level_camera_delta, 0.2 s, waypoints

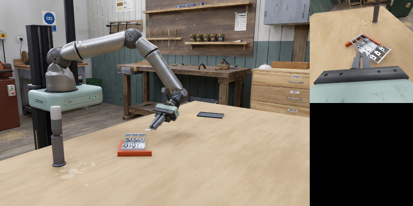R -5 354 1138, -56 47 -68, -77 0 64, 7. Base. Camera 430, 0 22 98, 100 0 0

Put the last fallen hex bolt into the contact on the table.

R500500500500500500501 B500487500
